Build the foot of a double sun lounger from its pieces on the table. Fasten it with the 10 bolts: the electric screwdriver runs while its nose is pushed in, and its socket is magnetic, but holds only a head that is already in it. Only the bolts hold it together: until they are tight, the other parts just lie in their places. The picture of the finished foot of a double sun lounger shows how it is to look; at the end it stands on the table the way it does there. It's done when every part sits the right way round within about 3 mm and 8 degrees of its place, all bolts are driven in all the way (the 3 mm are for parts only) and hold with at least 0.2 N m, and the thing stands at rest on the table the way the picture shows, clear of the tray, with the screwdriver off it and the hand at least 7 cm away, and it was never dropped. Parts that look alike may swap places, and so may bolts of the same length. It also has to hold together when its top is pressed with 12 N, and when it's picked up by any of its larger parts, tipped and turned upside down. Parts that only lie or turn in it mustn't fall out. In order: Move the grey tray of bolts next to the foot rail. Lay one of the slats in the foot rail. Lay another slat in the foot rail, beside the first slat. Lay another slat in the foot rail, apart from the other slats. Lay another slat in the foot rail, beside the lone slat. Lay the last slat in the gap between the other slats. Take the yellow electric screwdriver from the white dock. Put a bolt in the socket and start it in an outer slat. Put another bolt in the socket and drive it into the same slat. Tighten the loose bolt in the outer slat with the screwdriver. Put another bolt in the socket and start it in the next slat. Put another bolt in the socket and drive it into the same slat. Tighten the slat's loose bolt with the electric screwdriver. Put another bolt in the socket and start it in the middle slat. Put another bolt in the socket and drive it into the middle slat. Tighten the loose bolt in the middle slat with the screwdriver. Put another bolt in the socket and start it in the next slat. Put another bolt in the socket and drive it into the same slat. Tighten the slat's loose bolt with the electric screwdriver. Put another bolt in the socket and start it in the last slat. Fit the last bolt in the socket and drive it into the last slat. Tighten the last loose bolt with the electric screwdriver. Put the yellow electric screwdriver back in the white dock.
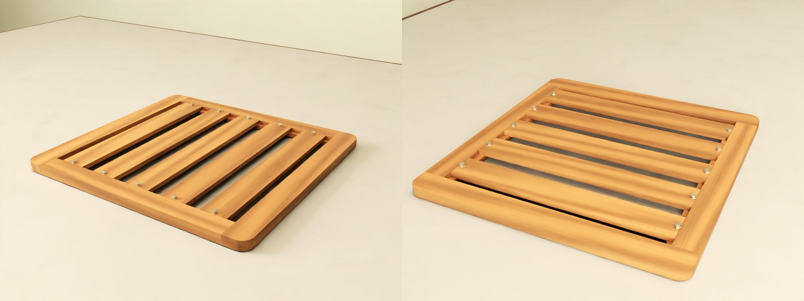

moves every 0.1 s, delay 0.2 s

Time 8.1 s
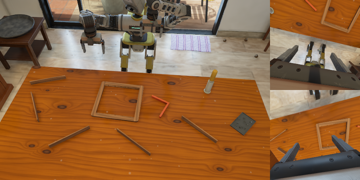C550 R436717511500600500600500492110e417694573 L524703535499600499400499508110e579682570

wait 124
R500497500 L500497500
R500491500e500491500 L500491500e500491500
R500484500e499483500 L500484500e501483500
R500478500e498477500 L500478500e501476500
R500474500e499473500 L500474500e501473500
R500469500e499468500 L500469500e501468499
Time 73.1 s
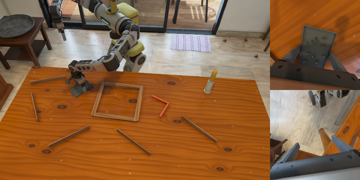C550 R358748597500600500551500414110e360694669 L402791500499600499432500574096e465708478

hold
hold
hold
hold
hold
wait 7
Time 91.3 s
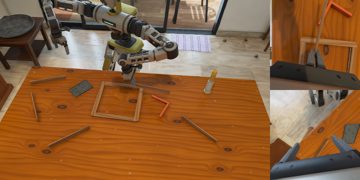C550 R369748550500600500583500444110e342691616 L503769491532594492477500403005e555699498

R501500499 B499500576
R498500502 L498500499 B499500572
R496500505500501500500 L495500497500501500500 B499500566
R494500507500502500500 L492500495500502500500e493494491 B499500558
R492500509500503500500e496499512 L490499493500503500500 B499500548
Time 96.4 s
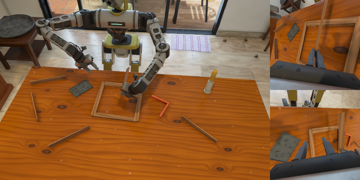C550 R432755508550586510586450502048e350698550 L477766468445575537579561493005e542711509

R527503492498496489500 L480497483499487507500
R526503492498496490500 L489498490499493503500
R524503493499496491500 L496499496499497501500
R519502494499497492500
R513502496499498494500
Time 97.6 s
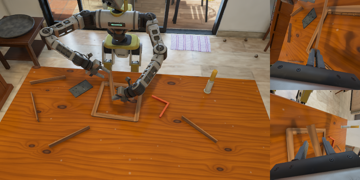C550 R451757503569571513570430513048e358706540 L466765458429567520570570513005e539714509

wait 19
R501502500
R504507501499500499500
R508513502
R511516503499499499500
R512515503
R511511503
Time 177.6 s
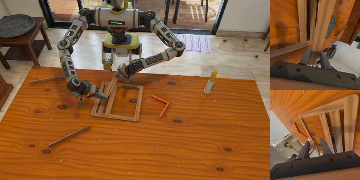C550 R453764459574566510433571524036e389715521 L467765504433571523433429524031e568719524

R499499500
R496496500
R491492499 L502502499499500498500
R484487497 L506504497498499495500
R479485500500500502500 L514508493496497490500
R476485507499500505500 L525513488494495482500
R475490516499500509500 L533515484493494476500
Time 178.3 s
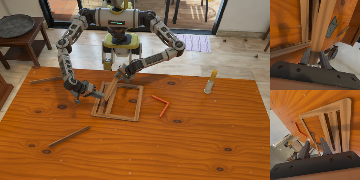C550 R446759458573567510433570524036e385712521 L470766502438576519428435524031e568717523

R474498526498500513500 L538517482493493473500
R475504535498499517500 L540518481493492472500
R474507541498499520500 L539518482493493472500
R474508543497500522500 L534519484494494475500
R474508544497500522500 L526520487496495480500
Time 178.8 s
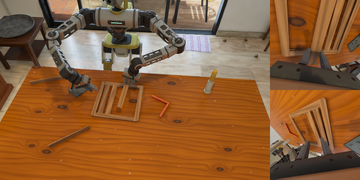C550 R434758471557582508419554521036e371705528 L487774494474596505406474519031e567710521

R475507543498500522500e482477520 L517518492498497487500
R475507542498500521500 L508514496499499494500e493500496
R475506541498499520500 L503508498
R477504537498499519500
R481504530499500516500 L500502501500500500500
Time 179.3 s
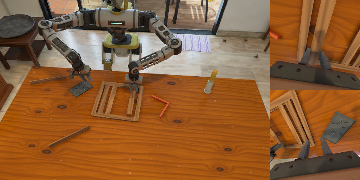C550 R420762494521598502404521520036e358693540 L497783489500600499401500514031e562709517

R487502520499500511500
R492502512499500506500
R497501505
R500500501501500501500
hold
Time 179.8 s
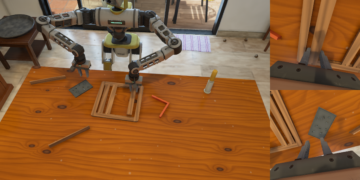C550 R413764506501600499402501519036e355689545 L497784489500600499401500514031e562708517

hold
hold
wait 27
L499504498
L499508496501500500500
L501510496
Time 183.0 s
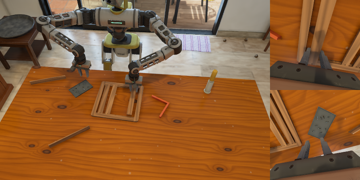C550 R413764505500600500402500519036e355688544 L497784489499600499401500514031e562708517

L502510497
L501509498
L499507499
hold
L500503501
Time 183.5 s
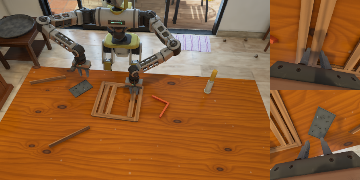C550 R413764506500600500402500519036e355688544 L497789488499600499401500514031e560711517

L500502502
L500501503
hold
L501501502
hold
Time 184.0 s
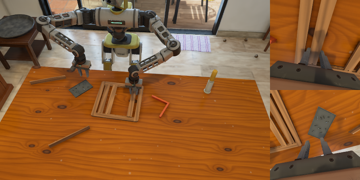C550 R413764505500600500402500519036e355688544 L497790488499600499401500514031e560711517

L500502502
L500502501
L499502500
L500503500
hold
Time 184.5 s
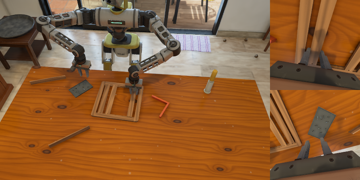C550 R413764505500600500402500519036e355688544 L498790488500600500401500514031e560711517

hold
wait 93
L500503500500500500515
L500502500500500500507
hold
hold
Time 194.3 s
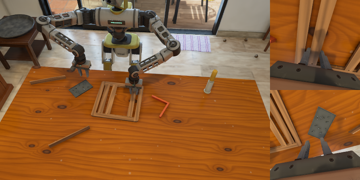C550 R413764506500600500402500519036e355688544 L498790488500600501401500514031e560712517

hold
L499498497499500497500
L498497492499500493500
L497497486498500489500
L497496481498500486500
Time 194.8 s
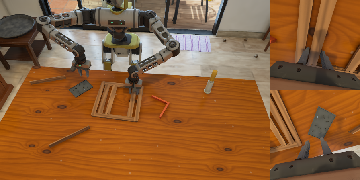C550 R413763505500600500402500519036e355688544 L497790488503600500401503514038e559712516

L496496476498500488500
L496497471498500492500
L497499471499500496500
L498500474
L500500483
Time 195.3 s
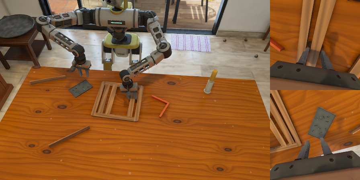C550 R413764505500600500402500519036e355688544 L496788475521598497403522514038e545710510

L502500492
L504500497
L504500499
L503500500
L502499500
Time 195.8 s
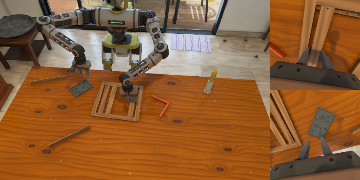C550 R413764505500600500402500519036e355688544 L497788469522598497403522514038e541711509

hold
hold
L500499500
L499497501
L498492501
L498486501
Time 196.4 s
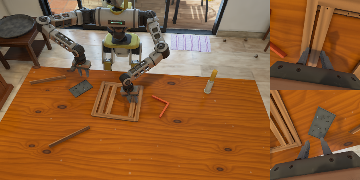C550 R413764505500600500402500519036e355688544 L497788469522598497403522514038e542710509

L500479503500499501500
L504474508500498502500
L509476517500496503500
L514481527500494506500
L518486534500492508500
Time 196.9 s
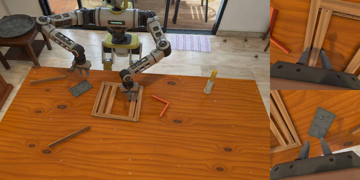C550 R413764505500600500402500519036e355688544 L498778472520598497403520512038e548705511

L522489539500490509500
L522491540500490509500
L520491537500491508500
L515493530501493506500
L510495520501495505500
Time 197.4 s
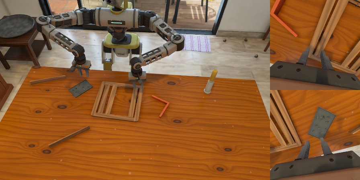C550 R413764505500600500402500519036e355688544 L507772489507600498400507498038e567703520

L506497511501497503500
hold
L500500501
hold
hold
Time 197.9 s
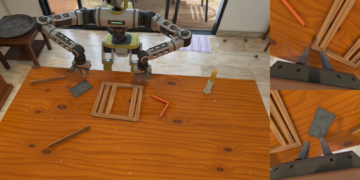C550 R413764505500600500402500519036e355688544 L512769499499600499401499490038e577702529

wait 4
B500500502
R502500499500499500500 L503500501500499500500 B500500510
R508500495500497500500 L508500504500498500500 B500500524
R515500491500496500500 L515500507500496500500 B501500539
R520500490500495500500 L520501509500494500500 B501500552
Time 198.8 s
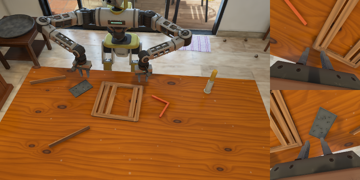C550 R415764504500600500401500516036e356688543 L514769500500600499401500487038e578702530

R520500491500494500500 L520501511500494500500 B501500562
R519500493500494500500 L517500512500495500500 B500500569
R516500495500495500500 L513500510500496500500 B500500573
R511500497 L509500507500497500500 B501500574
R505500499 L504500504 B501500571
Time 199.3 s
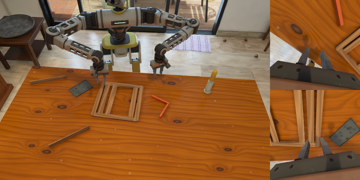C550 R451764491500600500402500481036e384688509 L545769521500600499411499454038e597702571

R499500500 L500500500 B501500565
R494500501499501499500 L496500496501501500500 B501500556
R488499500499503499500 L492500491501503500500 B501500544
R483500499500505500500 L490500486500505500500e496496480 B500500530
R479500500500505500500 L488499482500506500500 B500500515
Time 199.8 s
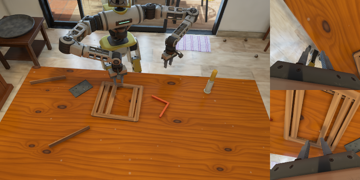C550 R474764489500600500408500462036e403688494 L560769538500600500423499436038e600702596

R476500500500506500500 L487499480500506499500
R478501500500506500500 L487500483500505500500
R485500500500504500500 L491500488500504500500
R493500500 L496500494
R497500500 L498500498
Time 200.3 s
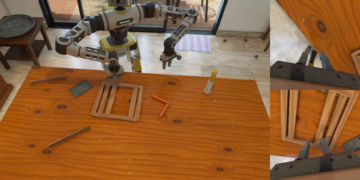C550 R467764489501600500405501468036e397689494 L556769532500600500419500442038e597702590

hold
hold
hold
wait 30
R499500498500499500500
R497501495500496501500
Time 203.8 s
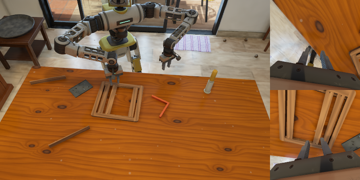C550 R466764489500600500405500468036e396689494 L555769531500600500419500442038e597702589

R493502488499490502500
R489504479498482503500
R487505471498477504500
R486505466499473505500
R485506463499471506500
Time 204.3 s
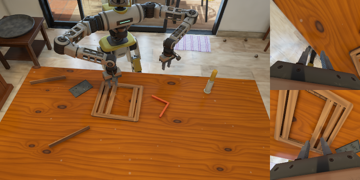C550 R463765482497600498413497450036e396689494 L555769531500600500419500442038e597702589

R484506462499470507500
R483506462499470507500
R483505463500470507500e507499497
R483505464501471507500
R484505464501471508500
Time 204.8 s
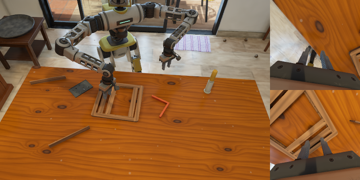C550 R454768462488599493451488414036e397691493 L555769531500600500419500442038e597702589

R483507464502471508500
R484507463502471508500
R484508462503471509500
R483506462503471509500
R482505464504472509500
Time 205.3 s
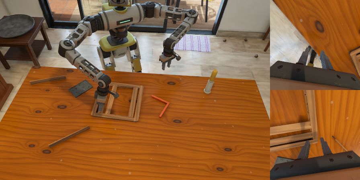C550 R445772441478597487509489401036e404694491 L555769531500600500419500442038e597701589

R483504467504474508500
R487504473503479507500
R492502481502485505500
R496501490501491503500
hold
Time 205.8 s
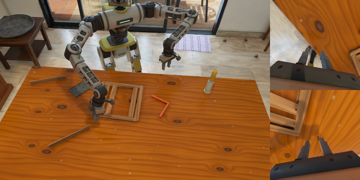C550 R437774425471594483549499413036e412698489 L555769531500600500419500442038e597701589

hold
hold
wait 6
R500500499
hold
R500500500
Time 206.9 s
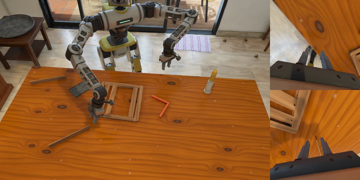C550 R437774424471594482552500414036e412698489 L555769531500600500419500442038e597701589

hold
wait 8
R497502498
R494505496
R489510493
R486513490
